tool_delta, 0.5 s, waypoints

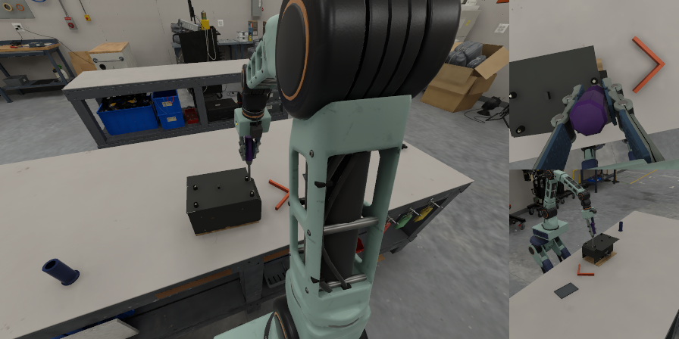R -21 402 563, -9 96 25, 95 1 32, 27. Base. Camera 691, 0 65 76, 100 0 0

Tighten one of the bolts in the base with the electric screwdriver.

R500500499500500500473
